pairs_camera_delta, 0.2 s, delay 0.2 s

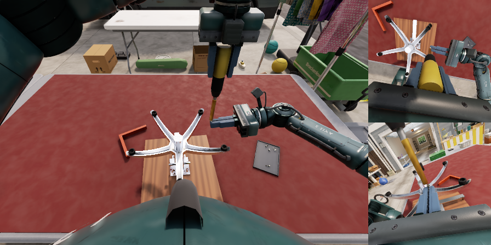R 96 3 515, -99 12 9, 0 -63 78, 2. L 85 -121 376, 0 69 73, 100 1 0, 34. Base. Head 0 47. Camera 601, 0 -68 -73

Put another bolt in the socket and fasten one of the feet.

R: position x=+0 y=-3 z=-6 rotation rx=-3.5 ry=+0.0 rz=+0.0 grip=-2 | L: position x=+0 y=+0 z=-1 grip=-34 | base forward=+0 left=+0 turn_left=+0.0
